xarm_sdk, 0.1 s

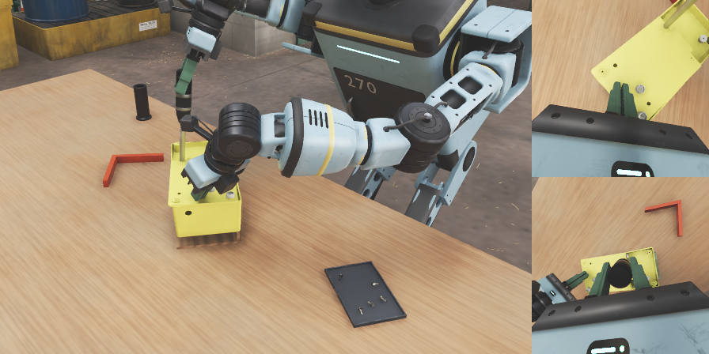R 569 -177 277, 43 -15 -89, -56 -82 -12, 33. L 657 -20 126, 0 -58 -82, -100 0 -1, 2. Base. Camera 1160 668 656, -61 -61 -51, -71 70 0
right.set_servo_cartesian([568.9, -177.1, 277.4, -172.2, -25.8, -37.6])
right.set_gripper_position(255)
left.set_servo_cartesian([657.5, -20.0, 126.4, -179.6, -35.2, -90.5])
left.set_gripper_position(17)
base.move(0.0, 0.0, 0.0)

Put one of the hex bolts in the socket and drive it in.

right.set_servo_cartesian([568.2, -180.7, 275.4, -171.8, -25.3, -37.7])
right.set_gripper_position(177)
left.set_servo_cartesian([658.9, -18.7, 106.6, -180.2, -33.7, -89.9])
left.set_gripper_position(47)
base.move(0.0, 0.1, 0.0)
